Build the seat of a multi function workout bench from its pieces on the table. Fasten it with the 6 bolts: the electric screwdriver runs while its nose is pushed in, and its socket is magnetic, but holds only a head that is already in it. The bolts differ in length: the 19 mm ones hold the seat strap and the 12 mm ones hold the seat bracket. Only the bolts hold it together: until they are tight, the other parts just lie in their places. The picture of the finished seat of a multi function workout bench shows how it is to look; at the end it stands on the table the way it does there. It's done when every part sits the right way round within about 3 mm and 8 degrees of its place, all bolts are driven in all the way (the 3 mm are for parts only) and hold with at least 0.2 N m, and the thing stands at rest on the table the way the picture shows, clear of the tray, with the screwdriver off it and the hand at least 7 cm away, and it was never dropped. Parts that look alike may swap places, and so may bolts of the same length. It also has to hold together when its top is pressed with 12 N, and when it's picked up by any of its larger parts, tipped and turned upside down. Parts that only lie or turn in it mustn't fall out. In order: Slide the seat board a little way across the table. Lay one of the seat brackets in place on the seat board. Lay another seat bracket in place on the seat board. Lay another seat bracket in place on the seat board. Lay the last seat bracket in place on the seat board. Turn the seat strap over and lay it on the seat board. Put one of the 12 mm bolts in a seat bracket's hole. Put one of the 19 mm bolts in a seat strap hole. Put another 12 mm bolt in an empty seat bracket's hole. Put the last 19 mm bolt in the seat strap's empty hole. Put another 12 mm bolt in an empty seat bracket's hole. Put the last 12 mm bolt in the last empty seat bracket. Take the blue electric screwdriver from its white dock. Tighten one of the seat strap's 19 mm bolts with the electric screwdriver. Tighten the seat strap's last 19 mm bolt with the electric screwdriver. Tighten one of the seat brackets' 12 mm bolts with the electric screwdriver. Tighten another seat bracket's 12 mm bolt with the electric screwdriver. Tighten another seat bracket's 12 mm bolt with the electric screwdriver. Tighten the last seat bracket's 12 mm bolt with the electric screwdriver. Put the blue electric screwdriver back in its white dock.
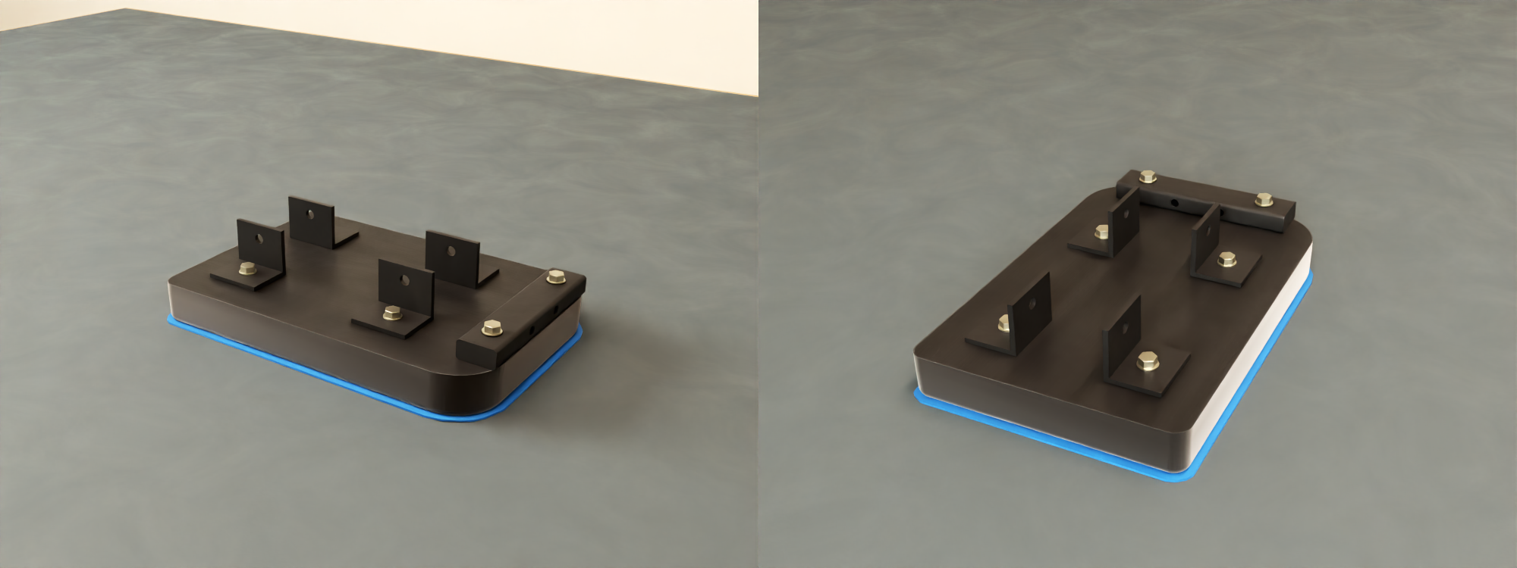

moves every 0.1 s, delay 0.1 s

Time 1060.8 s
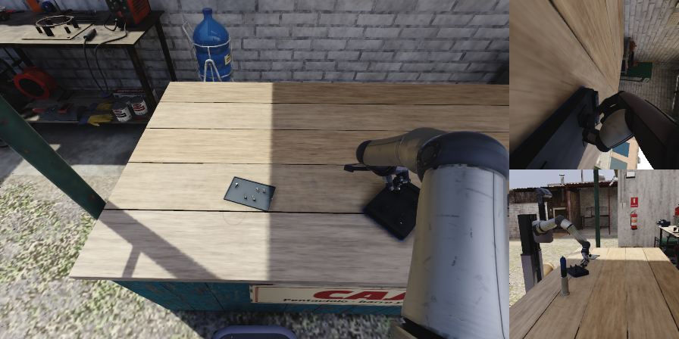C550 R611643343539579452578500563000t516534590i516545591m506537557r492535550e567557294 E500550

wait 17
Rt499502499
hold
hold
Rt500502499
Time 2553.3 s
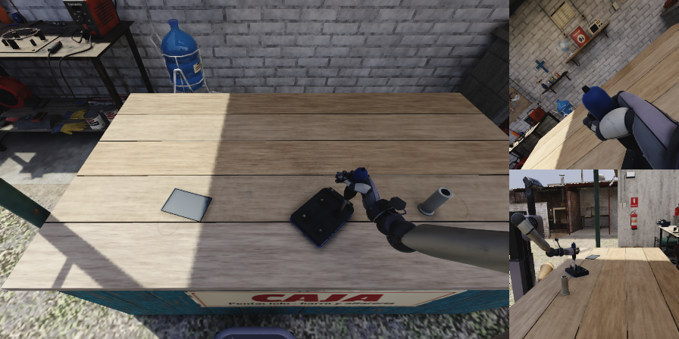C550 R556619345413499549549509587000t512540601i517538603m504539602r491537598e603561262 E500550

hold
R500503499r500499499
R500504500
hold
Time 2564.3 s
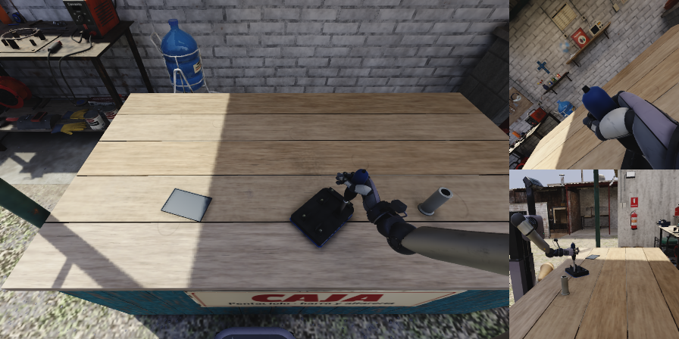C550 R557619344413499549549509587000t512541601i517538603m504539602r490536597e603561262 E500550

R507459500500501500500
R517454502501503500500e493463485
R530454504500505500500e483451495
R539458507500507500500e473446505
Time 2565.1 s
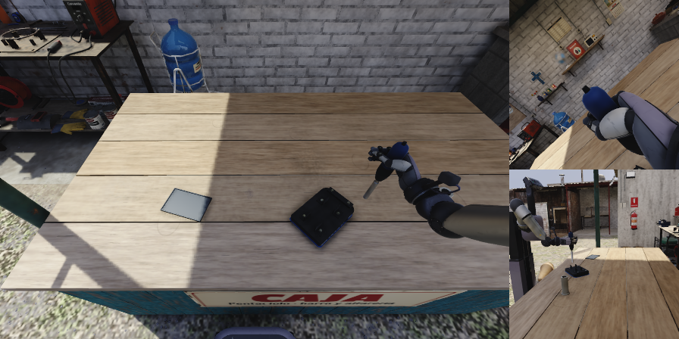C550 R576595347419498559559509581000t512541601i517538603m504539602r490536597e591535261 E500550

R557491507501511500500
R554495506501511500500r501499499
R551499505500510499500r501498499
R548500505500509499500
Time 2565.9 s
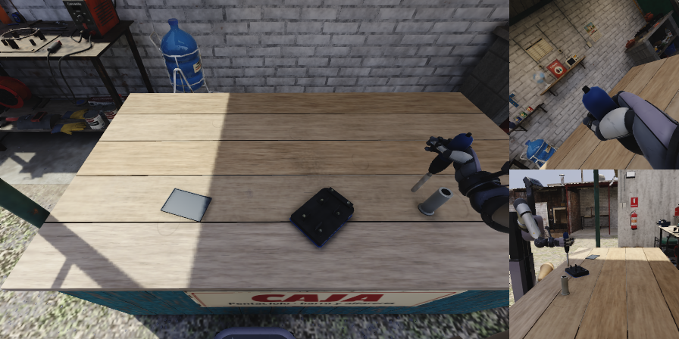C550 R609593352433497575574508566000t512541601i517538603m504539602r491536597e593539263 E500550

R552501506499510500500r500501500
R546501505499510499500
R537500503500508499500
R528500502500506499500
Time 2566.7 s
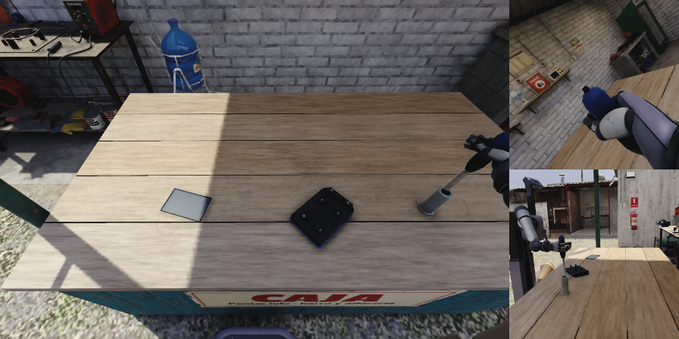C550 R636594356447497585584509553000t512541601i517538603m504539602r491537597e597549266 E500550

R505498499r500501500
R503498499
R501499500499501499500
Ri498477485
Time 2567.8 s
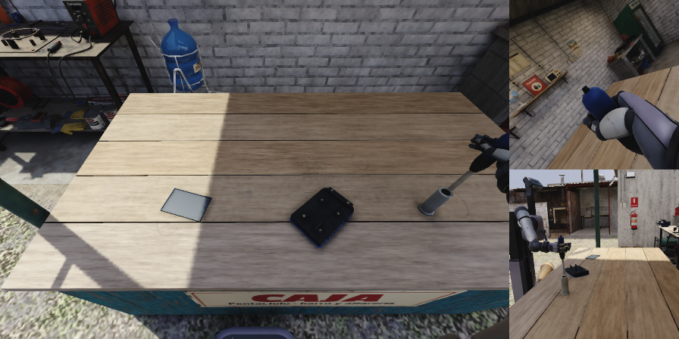C550 R638595356449498586586509551000t512541601i517538603m504539602r491538597e597551266 E500550

hold
hold
Rr500501500
hold
Rt511521488i498476484r499505503
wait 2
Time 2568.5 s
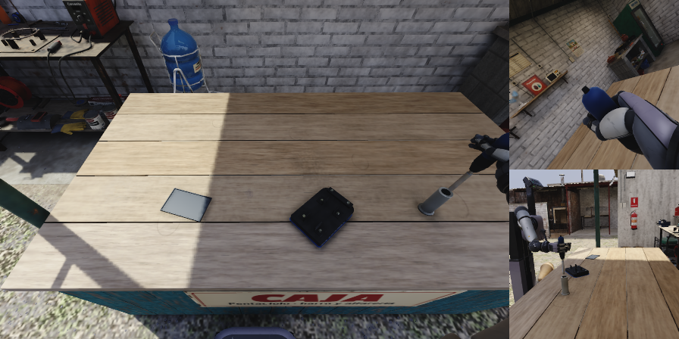C550 R638595356449498586586509551000t512540601i517538603m504539602r490542599e597550266 E500550

hold
Ri498477484
Rr500499500
hold
hold
hold
hold
hold
Rr500499500
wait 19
R499499500
R498501500
R498503501
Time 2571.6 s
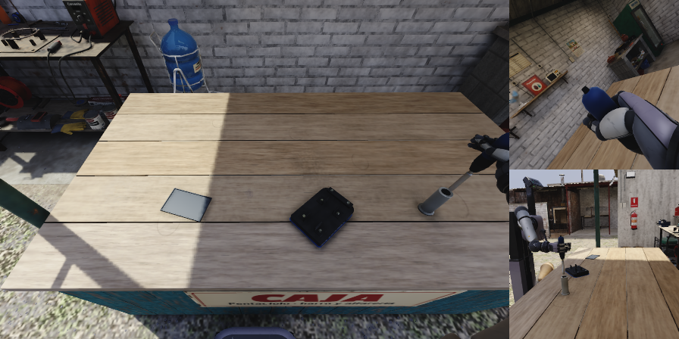C550 R638595356449498586586509551000t512540601i517537603m504539602r490541600e597551266 E500550

R498505501
R498504500
R498504500
R498504499499500500500
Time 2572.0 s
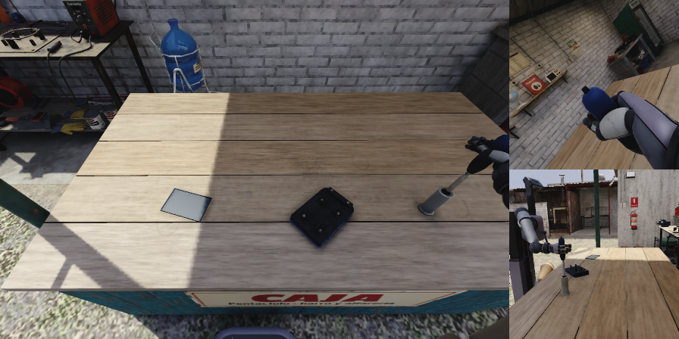C550 R638597357449498586586509551000t512540601i517537603m504539602r490541600e598552267 E500550

R498504499
R498505499
R499505499
R499505499
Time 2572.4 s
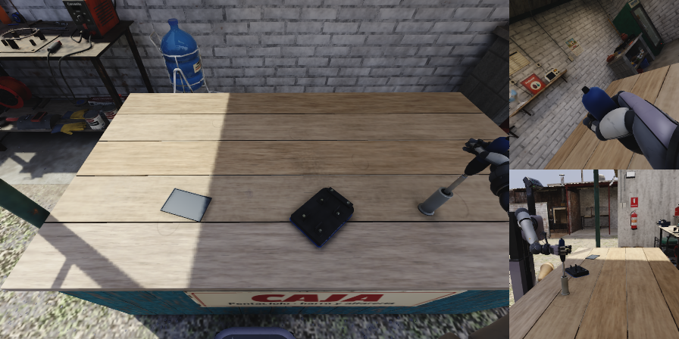C550 R638599357449498586586509551000t512540601i517537603m504539602r490541600e598553267 E500550

R499504499
hold
hold
hold
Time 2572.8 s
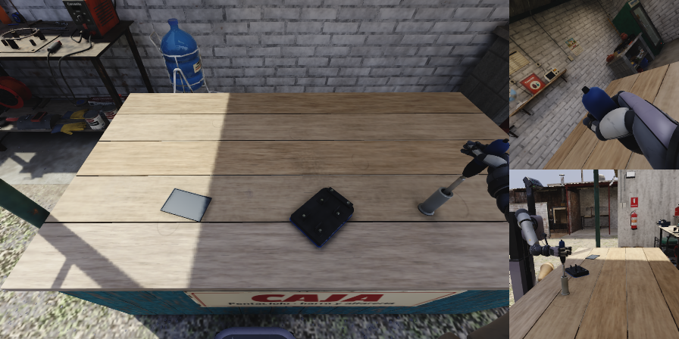C550 R638600357449498586586509551000t512540601i517537603m504539602r490541600e598554267 E500550

R499498499
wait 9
R498501499
R498512498
R497524498
R498534499
R497538500
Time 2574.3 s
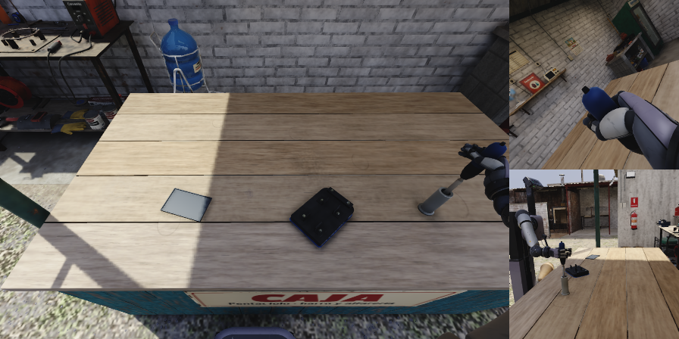C550 R638605356449498586586509551000t512540601i517537603m504539602r490541600e599559268 E500550

R497538500
R497533499
R499525499
R500518498
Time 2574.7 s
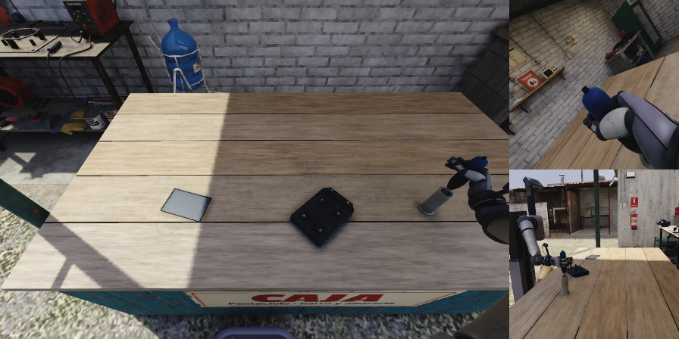C550 R637616357449498586585509551000t512540601i517537603m504539602r490541600e599566271 E500550

R500513499
R500510499
hold
hold
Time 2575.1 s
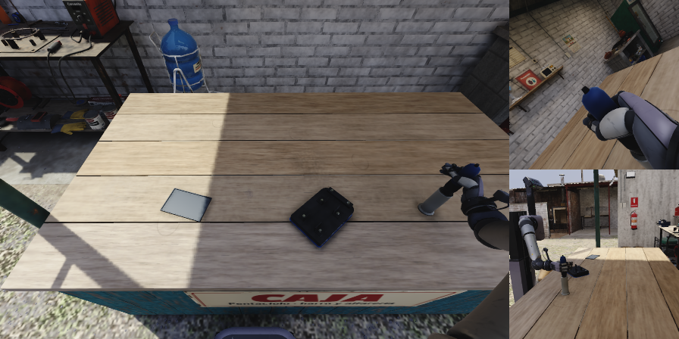C550 R638622356449498586586509551000t512540601i517537603m504539602r490541600e599572272 E500550

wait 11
Rt510519490i498480488
Rt505508497i499491496m500498499
Rt500499500i500501500m500501500
Rt500498500i500501499m500502500r500502500
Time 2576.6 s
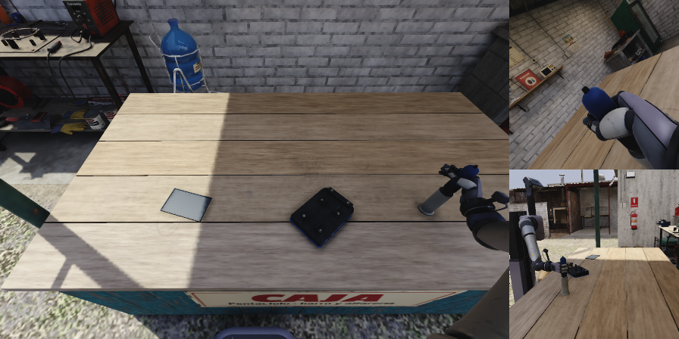C550 R638623357449498586586509551000t511540601i517539604m504539602r490541600e598573273 E500550

Rt500497500i500500498m500504500r500504500
Rt500495501i500501499m500505501r500505500
Rt500484503i500513500m500514502r500511501
Rt501468504i501523501m499519503r500516502
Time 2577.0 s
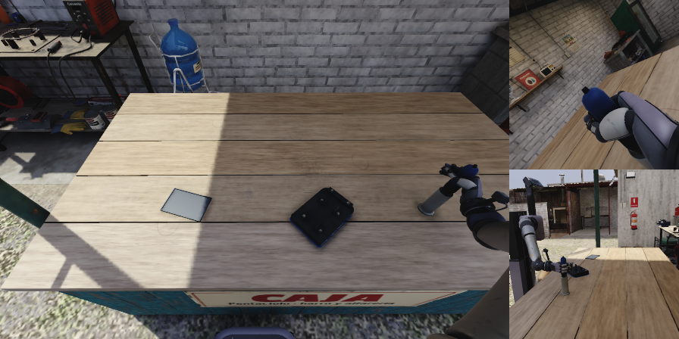C550 R638623357449498586586509551000t512540600i518543603m503541602r490545600e598573273 E500550

Rt501461503i500531501m500527503r500526502
Rt501470501i499527501m500526502r500522502
Rt500486500m500519500r500516501
Rm500511499r500511500
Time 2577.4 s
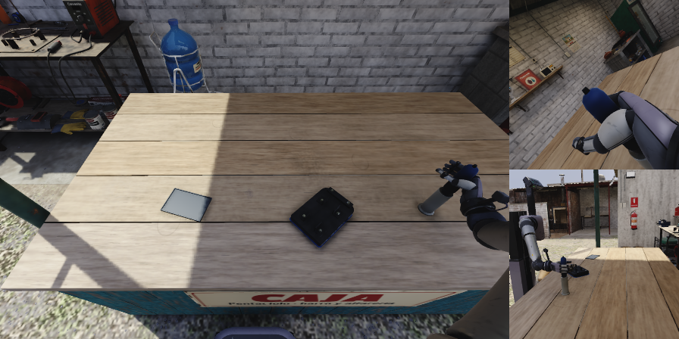C550 R638623357449498586586509551057t512502604i518574605m503570606r490570603e599573273 E500550

hold
Rr500504499
R499499499
R504500492
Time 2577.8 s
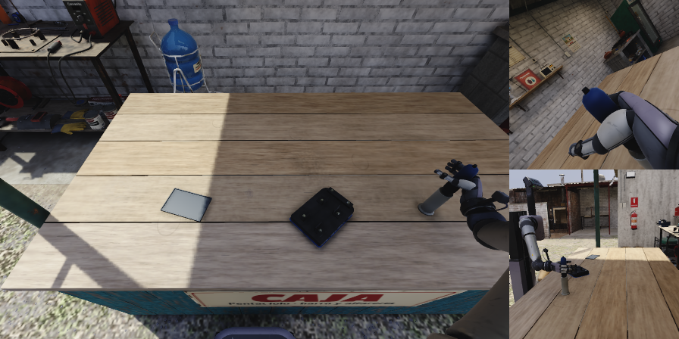C550 R638623357449498586586509551070t512498604i517581605m503581605r490581603e599573273 E500550

R510500482
R515500472
R518499466501500500500
R519499464
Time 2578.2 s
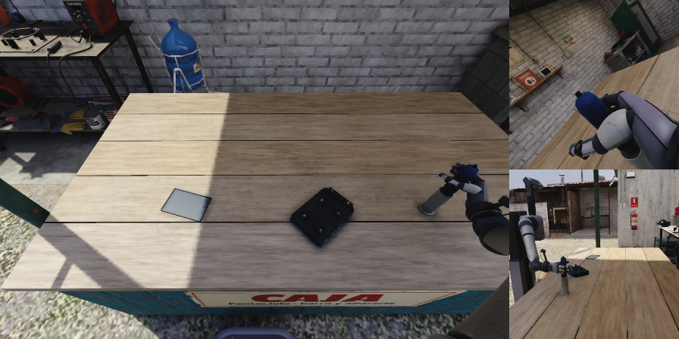C550 R642623351449498586586509551070t512498604i517581605m503581605r490581602e601573269 E500550

R519500465
R518500468
R516500472
R511499480
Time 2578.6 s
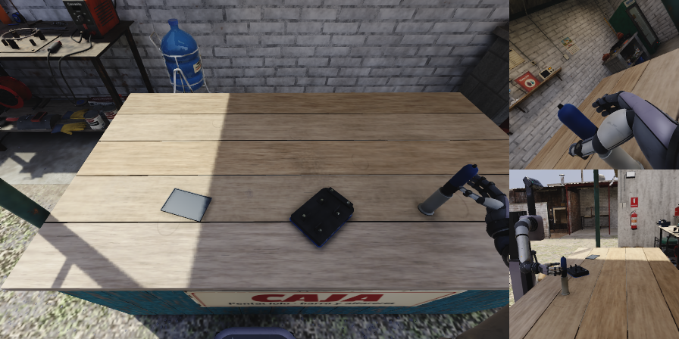C550 R648624340449498586586509551070t512498604i517581605m503581605r490581602e603574264 E500550

R505499489
hold
hold
hold
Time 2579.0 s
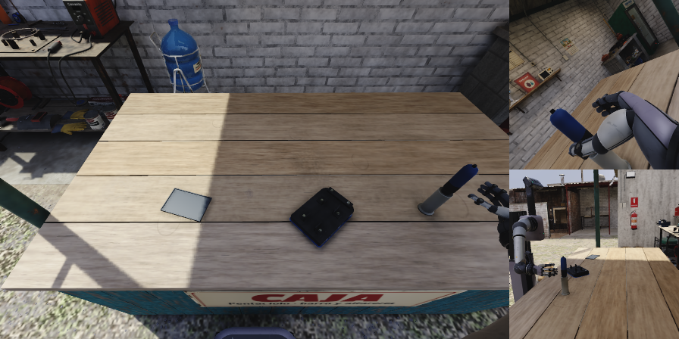C550 R650624336449498586586509551070t512498604i517581605m503581605r490581602e603574263 E500550

hold
hold
hold
hold
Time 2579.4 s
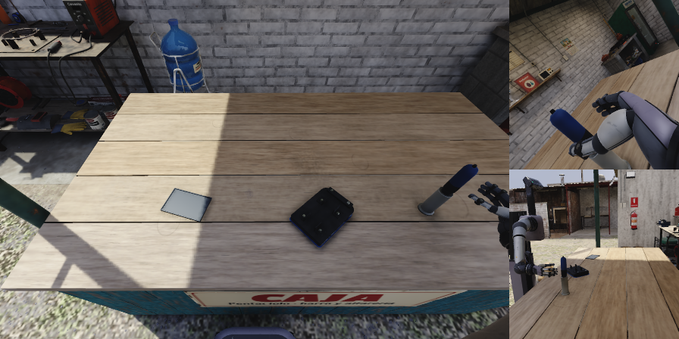C550 R650624336449498586586509551070t512498604i517581605m503581605r490581602e603574263 E500550

hold
hold
hold
hold
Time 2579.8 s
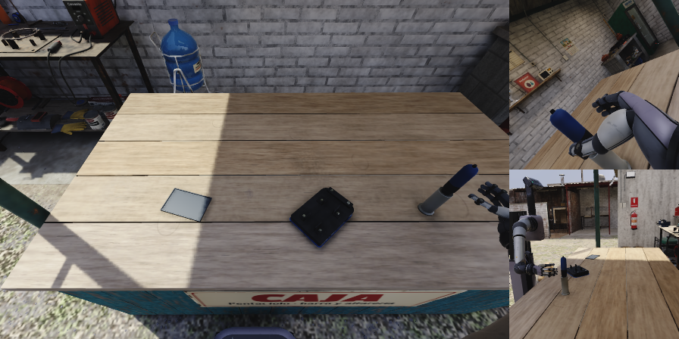C550 R650624336449498586586509551070t512498604i517581605m503581605r490581602e603574263 E500550

done
